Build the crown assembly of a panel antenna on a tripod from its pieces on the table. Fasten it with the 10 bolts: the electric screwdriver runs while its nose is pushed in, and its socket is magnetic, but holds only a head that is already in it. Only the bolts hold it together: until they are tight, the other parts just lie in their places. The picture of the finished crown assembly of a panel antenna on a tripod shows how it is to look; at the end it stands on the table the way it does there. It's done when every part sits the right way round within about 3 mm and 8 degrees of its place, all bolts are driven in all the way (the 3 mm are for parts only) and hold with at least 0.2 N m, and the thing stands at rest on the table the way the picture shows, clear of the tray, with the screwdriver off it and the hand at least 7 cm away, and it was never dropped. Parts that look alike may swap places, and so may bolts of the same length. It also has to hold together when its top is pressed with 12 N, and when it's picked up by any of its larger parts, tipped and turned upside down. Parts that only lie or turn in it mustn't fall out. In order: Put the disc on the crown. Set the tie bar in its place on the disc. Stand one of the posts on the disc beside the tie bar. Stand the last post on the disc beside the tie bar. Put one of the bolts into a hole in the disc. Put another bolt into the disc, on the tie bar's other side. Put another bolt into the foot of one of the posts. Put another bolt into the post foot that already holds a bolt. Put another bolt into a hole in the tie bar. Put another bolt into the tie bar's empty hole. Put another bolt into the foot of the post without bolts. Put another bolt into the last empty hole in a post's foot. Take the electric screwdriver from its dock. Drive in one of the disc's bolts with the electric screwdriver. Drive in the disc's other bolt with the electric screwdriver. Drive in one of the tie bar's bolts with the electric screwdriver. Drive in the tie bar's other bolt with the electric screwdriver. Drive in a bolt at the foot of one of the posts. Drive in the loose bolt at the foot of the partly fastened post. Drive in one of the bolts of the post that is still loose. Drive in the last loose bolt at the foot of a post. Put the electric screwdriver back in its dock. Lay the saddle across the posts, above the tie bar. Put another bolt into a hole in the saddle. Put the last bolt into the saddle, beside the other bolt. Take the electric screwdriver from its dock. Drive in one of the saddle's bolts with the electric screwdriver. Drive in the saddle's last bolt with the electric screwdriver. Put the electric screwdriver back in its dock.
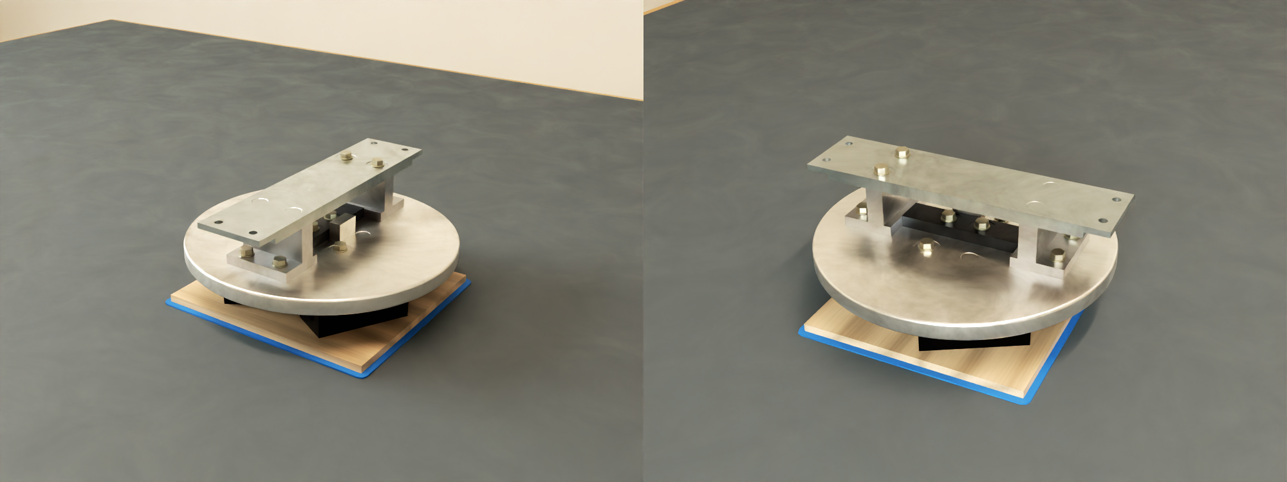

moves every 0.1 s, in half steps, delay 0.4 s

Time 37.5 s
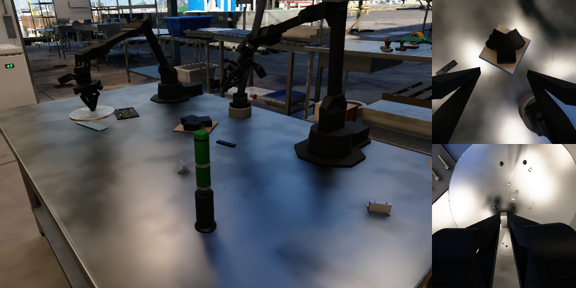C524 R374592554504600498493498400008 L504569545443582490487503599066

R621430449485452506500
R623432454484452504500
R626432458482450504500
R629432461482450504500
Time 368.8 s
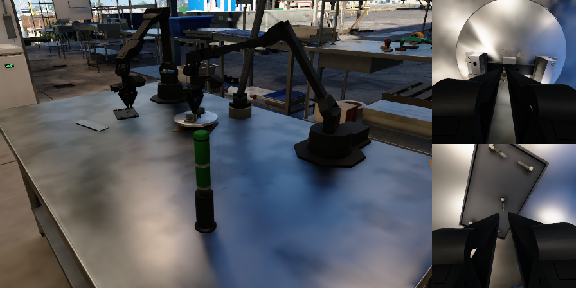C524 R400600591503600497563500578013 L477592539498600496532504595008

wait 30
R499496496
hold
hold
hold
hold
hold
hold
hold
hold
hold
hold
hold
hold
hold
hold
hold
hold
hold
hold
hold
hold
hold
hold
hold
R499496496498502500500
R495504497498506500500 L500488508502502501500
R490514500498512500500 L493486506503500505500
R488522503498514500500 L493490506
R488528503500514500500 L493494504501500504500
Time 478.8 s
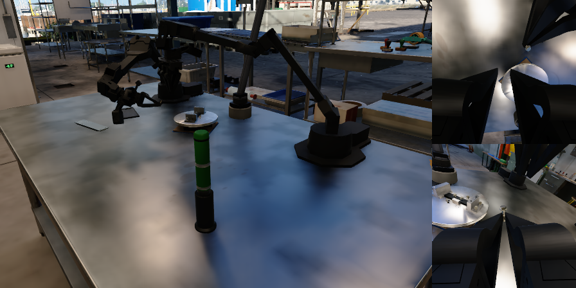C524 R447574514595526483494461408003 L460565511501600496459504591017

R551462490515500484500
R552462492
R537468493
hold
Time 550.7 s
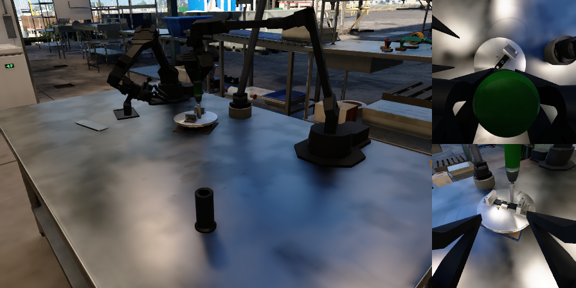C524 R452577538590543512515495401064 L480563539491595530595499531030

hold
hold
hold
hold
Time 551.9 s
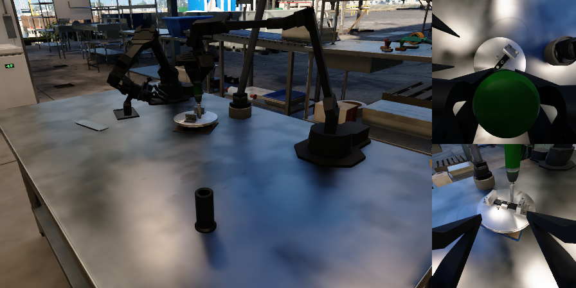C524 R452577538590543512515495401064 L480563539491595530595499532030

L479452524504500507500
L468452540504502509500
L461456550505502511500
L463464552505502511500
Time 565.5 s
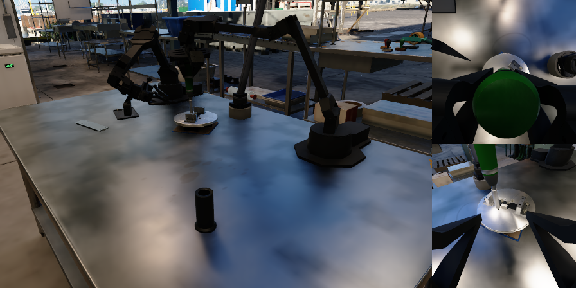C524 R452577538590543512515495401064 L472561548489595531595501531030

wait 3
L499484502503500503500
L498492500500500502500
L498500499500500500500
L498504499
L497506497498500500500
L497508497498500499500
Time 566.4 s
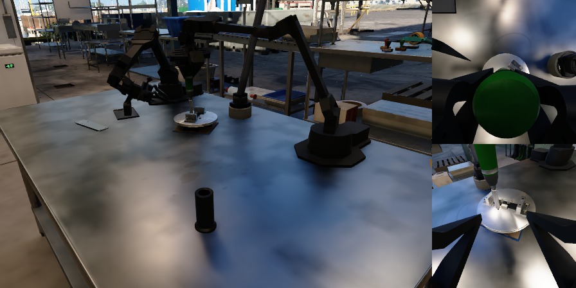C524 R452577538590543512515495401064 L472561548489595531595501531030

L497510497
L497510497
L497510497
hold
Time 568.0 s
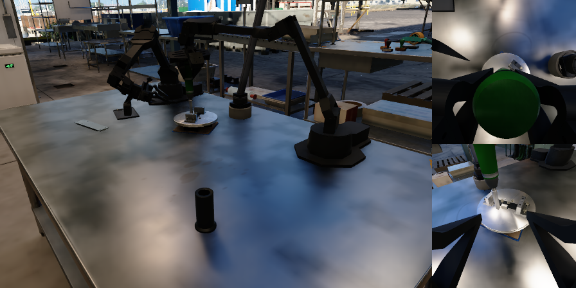C524 R452577538590543512515495401064 L472562548490595530595501531030

hold
hold
L497512497
hold
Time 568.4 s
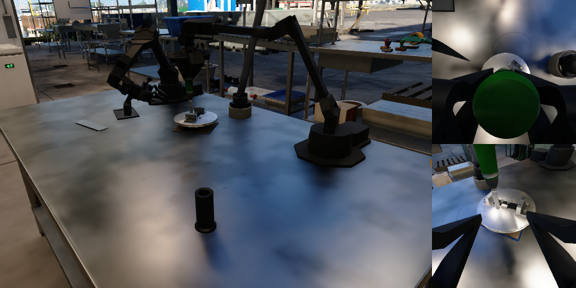C524 R452577538590543512515495401064 L472562548490595530595501531030

L497512497
hold
hold
hold
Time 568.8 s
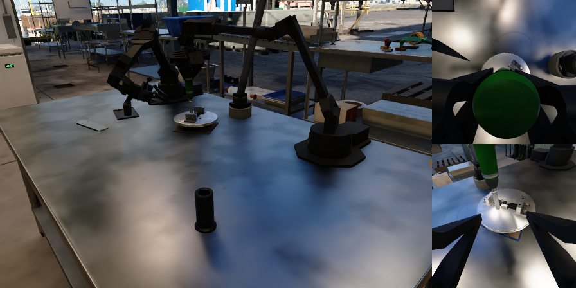C524 R452577538590543512515495401064 L472562548490595530595501531030

L497510497498500499500
hold
L497510497
L497510497
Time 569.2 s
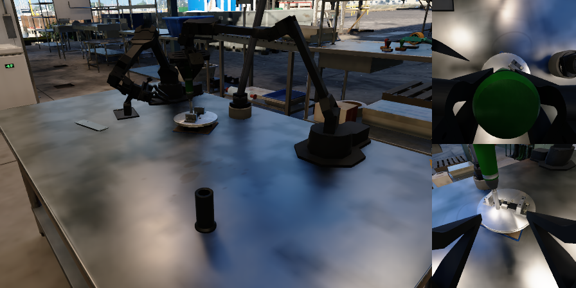C524 R452577538590543512515495401064 L471563548490595530595500531030

hold
L497510497
hold
L497510497
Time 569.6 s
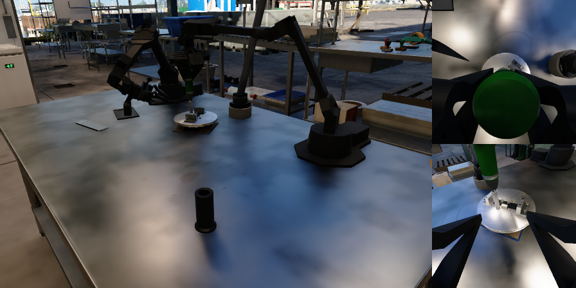C524 R452577538590543512515495401064 L471563548490595530595500531030

hold
L497510497
hold
L497510497
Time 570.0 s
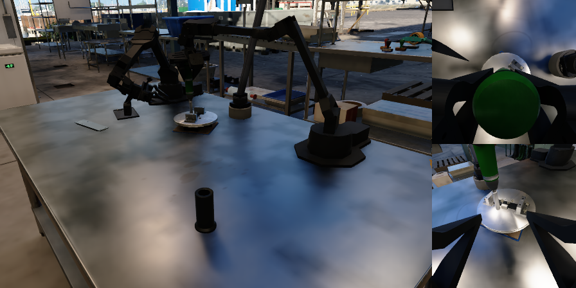C524 R452577538590543512515495401064 L471563548490595530595500531030

L497512497498502499500
L500512498
hold
hold
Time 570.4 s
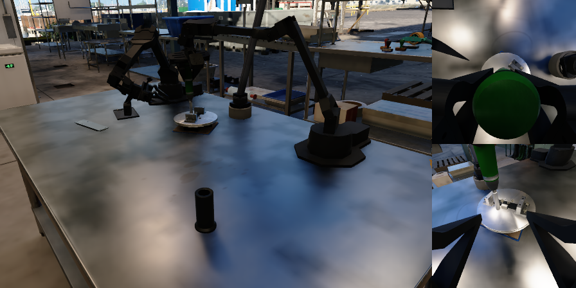C524 R452577538590543512515495401064 L471563548490595530594500533030

hold
hold
hold
hold
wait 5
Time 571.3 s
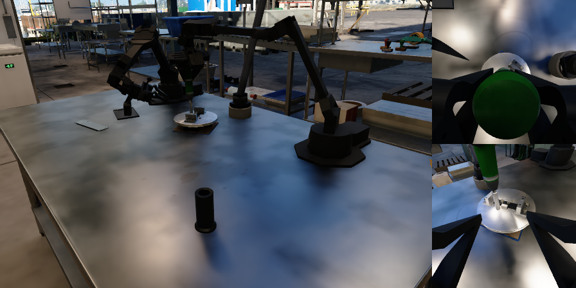C524 R452577538590543512515495401064 L471563548490595530595500532030

hold
hold
hold
hold
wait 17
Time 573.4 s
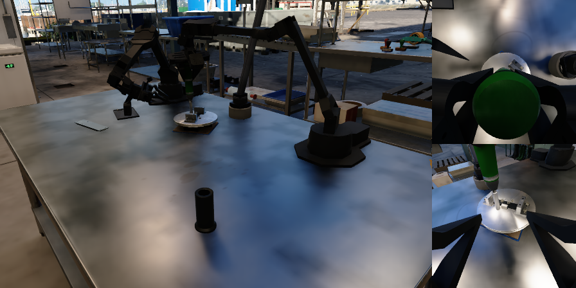C524 R452577538590543512515495401064 L471563548490595530595500532030

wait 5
L498492499500500500500
L496468501503500503500
L500442500504498507500
L503424497507498511500
L512414491507500511500
L523412486
L531412484508502515500
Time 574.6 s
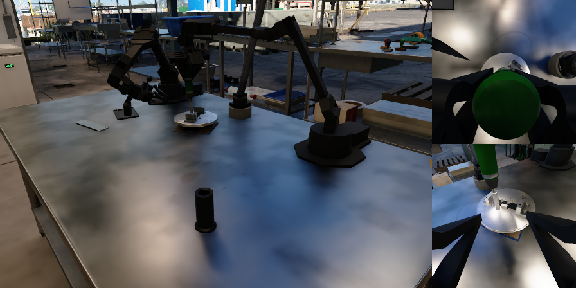C524 R452577538590543512515495401064 L471562548490595530595500532030

L537420483510502514500
L532444488510502514500
L521460493
L512466497
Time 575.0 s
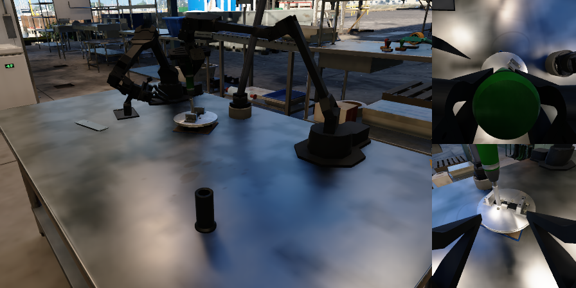C524 R452577538590543512515495401064 L473558547490595530595500532030

L506464501
hold
hold
hold
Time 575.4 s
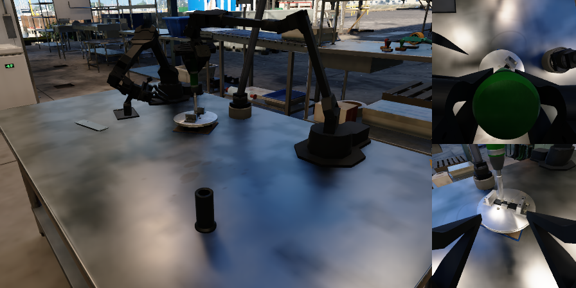C524 R452577538590543512515495401064 L477556545488594531595502531030

hold
hold
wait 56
L504456501
L500470502503500505500
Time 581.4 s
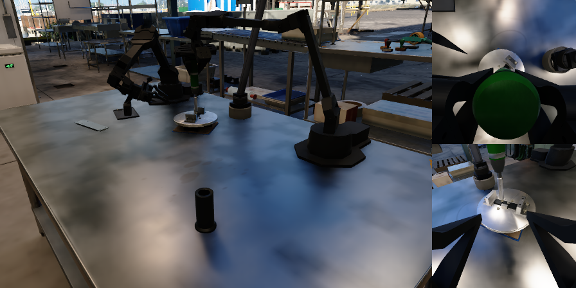C524 R452577538590543512515495401064 L477557545488594531595502531030

L497488503503500503500
L497494503502500501500
L495498503
L495496503502500501500
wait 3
L497484503503500503500
hold
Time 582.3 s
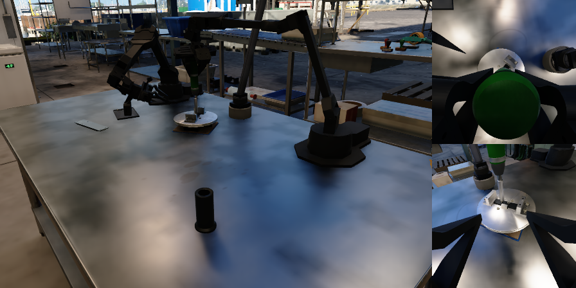C524 R452577538590543512515495401064 L477558545489595531595501531030

hold
hold
hold
hold
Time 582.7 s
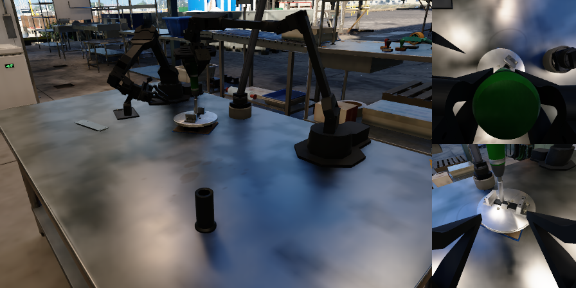C524 R452577538590543512515495401064 L477559545489595530595501531030

hold
hold
hold
hold
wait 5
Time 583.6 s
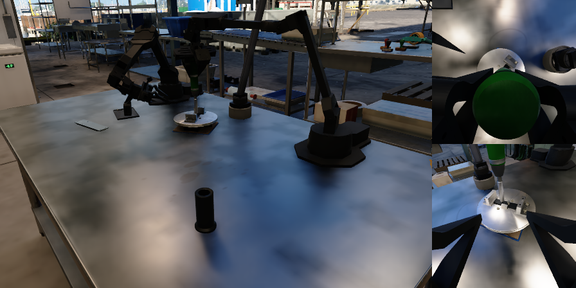C524 R452577538590543512515495401064 L477559546489595530595501531030

hold
hold
hold
hold
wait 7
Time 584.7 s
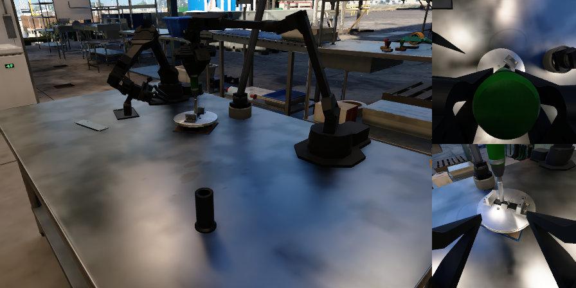C524 R452577538590543512515495401064 L477559546489595530595501531030

hold
hold
hold
hold
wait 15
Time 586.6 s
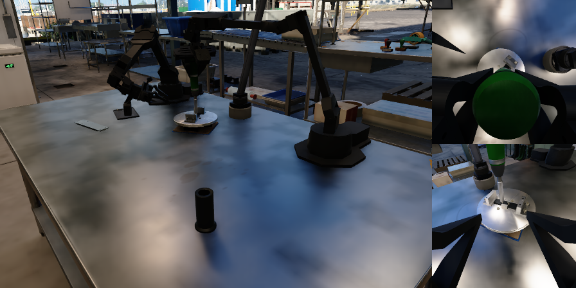C524 R452577538590543512515495401064 L477559546489595530595501531030

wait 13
L498488500
L498496499500500502500
L497500497500500500500
L497504497
L497506497498500499500
L497508497
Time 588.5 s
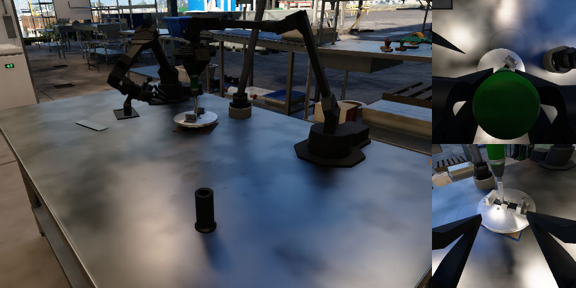C524 R452577538590543512515495401064 L477559546489595530595501531030

L497510497
L497508495
L497510495
hold
L497512495
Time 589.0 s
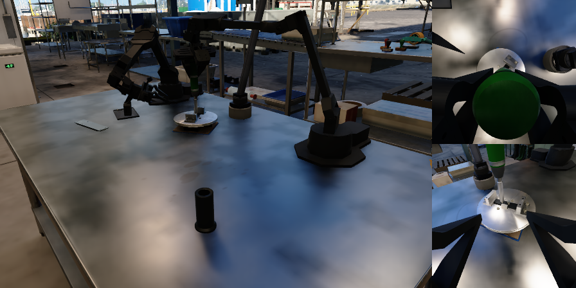C524 R452577538590543512515495401064 L477560546490595530595500531030

L497512495498500499500
L497514495
hold
L497514495
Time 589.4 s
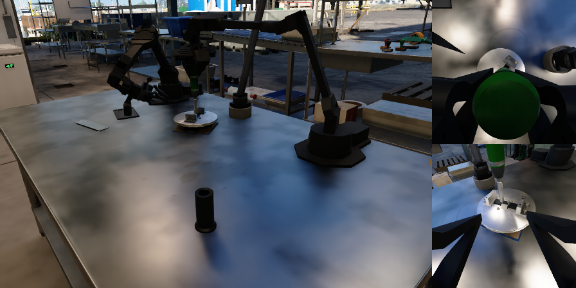C524 R452577538590543512515495401064 L477560546490595530595500531030

hold
hold
L497514495498500499500
hold
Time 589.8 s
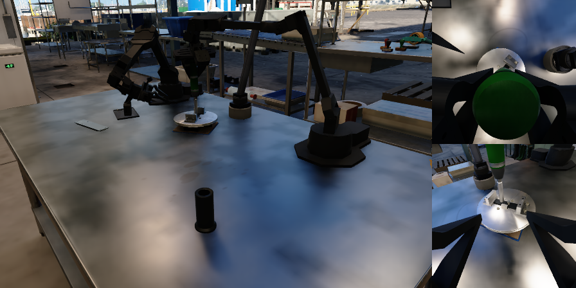C524 R452577538590543512515495401064 L477560546490595530595500531030

hold
hold
hold
hold
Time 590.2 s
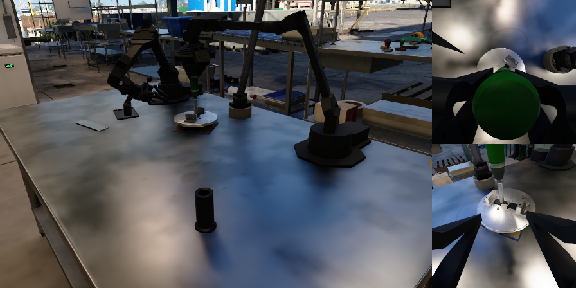C524 R452577538590543512515495401064 L477560546490595530595500531030

L497512495
hold
L497514495498500499500
hold
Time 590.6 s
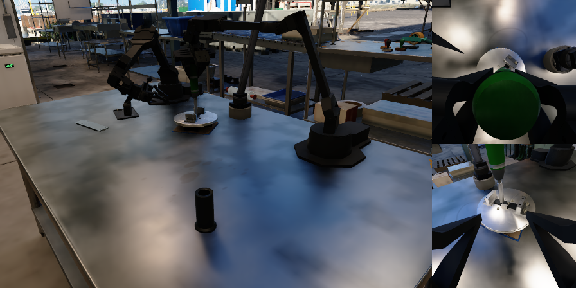C524 R452577538590543512515495401064 L477560546490595530595500531030

hold
hold
hold
L497512495
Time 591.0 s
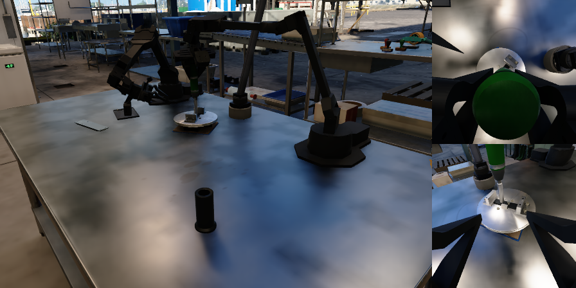C524 R452577538590543512515495401064 L477561546490595530595500531030

hold
L497512495498500499500
L497512495
L497512495
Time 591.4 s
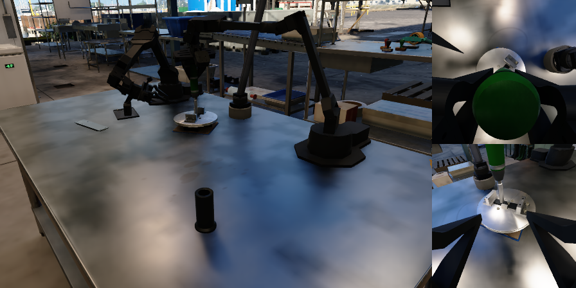C524 R452577538590543512515495401064 L477561546490595530595500531030

L497512495
hold
L497512495
hold
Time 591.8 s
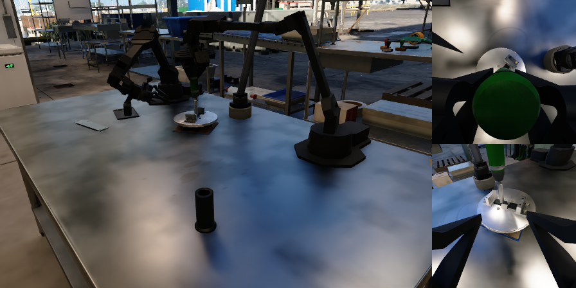C524 R452577538590543512515495401064 L477561546490595530595500531030

L497512495498500499500
hold
L497512495
hold
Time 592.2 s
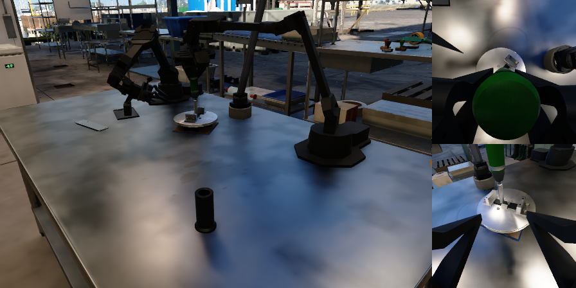C524 R452577538590543512515495401064 L476561546491595530595500531030

L497512497
hold
L497512497
hold
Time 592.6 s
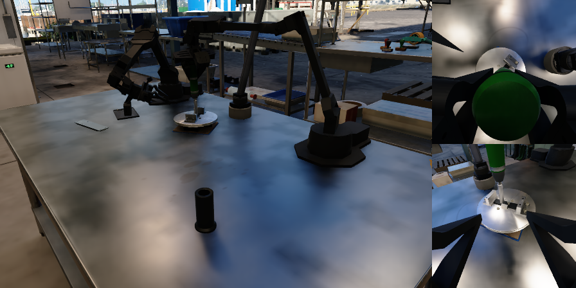C524 R452577538590543512515495401064 L476562546491595530594499533030

hold
L497514497
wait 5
L497510497
L496490499500502502500
L496470501503500503500
L494458499
L493452497503498505500
L497430488504498509500
L499414480508500515500
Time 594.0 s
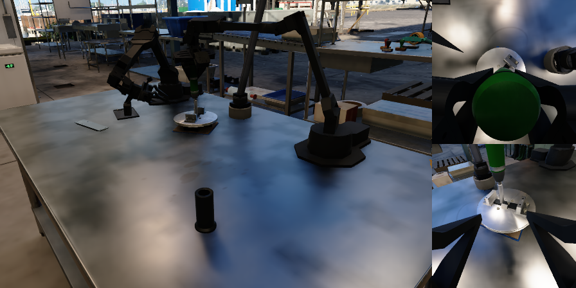C524 R452577538590543512515495401064 L476561546491595530595499532030

L499418471
L500424467508502517500
L502442475508502515500
L505462485
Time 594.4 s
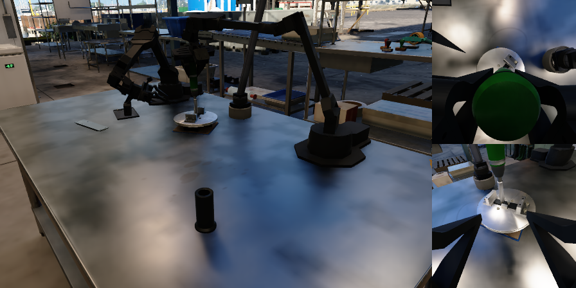C524 R452577538590543512515495401064 L476559545491595529595499532030

L503468495
hold
hold
hold
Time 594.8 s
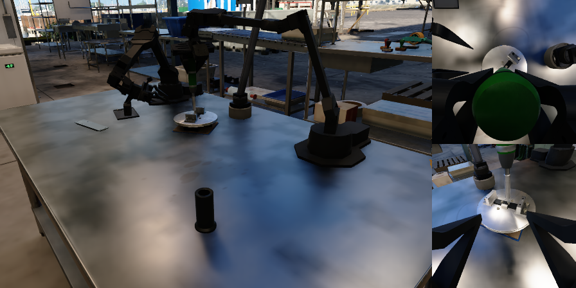C524 R452577538590543512515495401064 L476555540489595530595501531030

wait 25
L504456501
hold
hold
hold
hold
hold
hold
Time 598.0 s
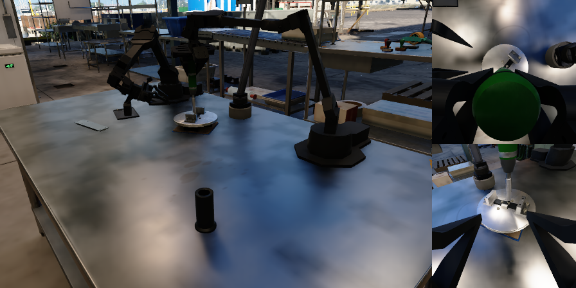C524 R452577538590543512515495401064 L476557540489595530595501531030

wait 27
L502458501
L501468504504500507500
L499480506503502505500
L499486506503502503500
L497492507502502501500
L497494507
L497494505502500501500
L497490505
L497490505502500501500
hold
hold
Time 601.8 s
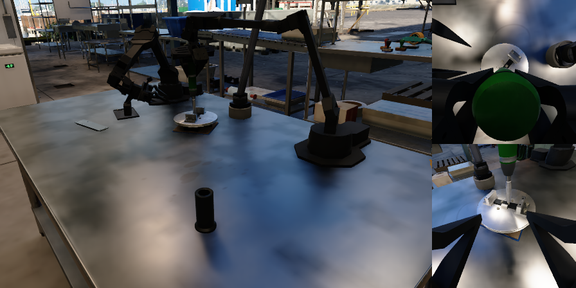C524 R452577538590543512515495401064 L475558540490595530595501531030

hold
hold
hold
hold
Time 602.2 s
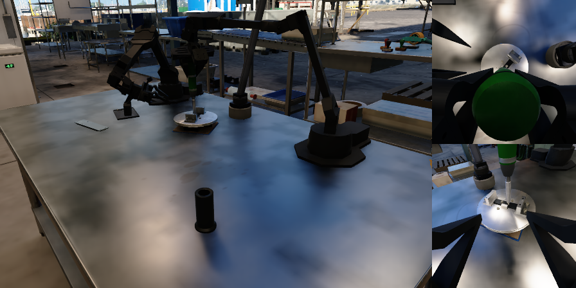C524 R452577538590543512515495401064 L475558541490595530595500531030

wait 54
L499492502
L498496499500500502500
L497500497
L497504497500500500500
L497506497498500500500
L497508497
L497510497498500499500
L497512497
L497512497
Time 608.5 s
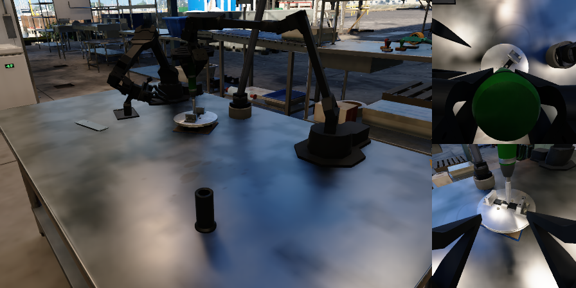C524 R452577538590543512515495401064 L475558541490595530595500531030

L497510497498500499500
L499512496
hold
L497510497
L497510497498500499500
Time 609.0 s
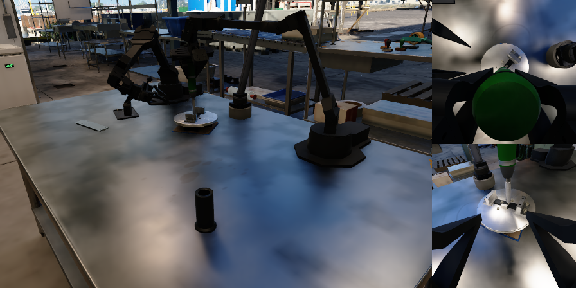C524 R452577538590543512515495401064 L475559541490595530595500530030

L497512497
hold
hold
hold
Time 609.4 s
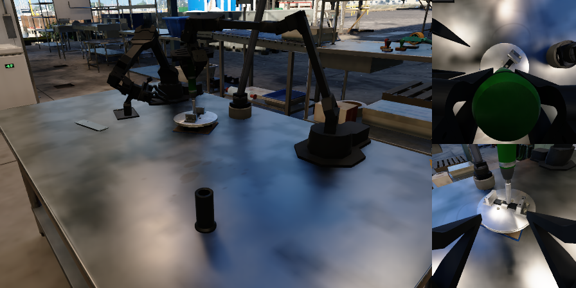C524 R452577538590543512515495401064 L475560541491595529595500531030

L497510497
hold
hold
L497510497
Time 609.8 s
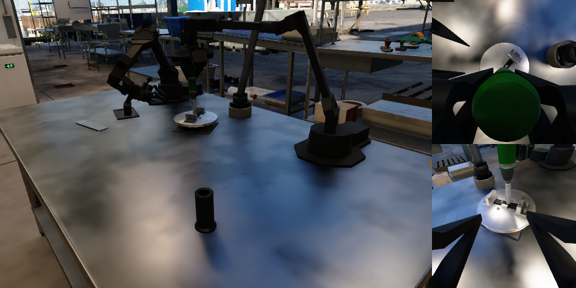C524 R452577538590543512515495401064 L475560541491595529595500531030

hold
hold
L497510497498502499500
hold
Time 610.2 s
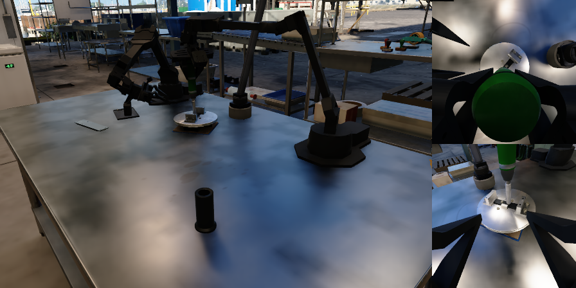C524 R452577538590543512515495401064 L475560541491595529595499531030

L497510497
L497510497498500499500
hold
hold
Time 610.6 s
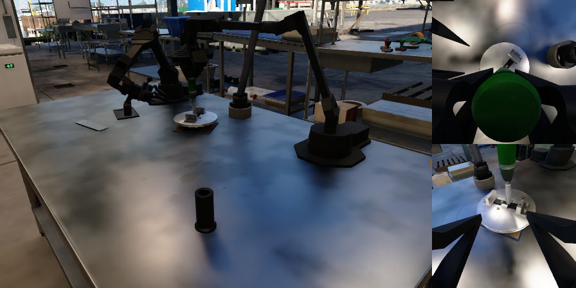C524 R452577538590543512515495401064 L475561541491595529595499531030

L497510497
hold
hold
L497510497
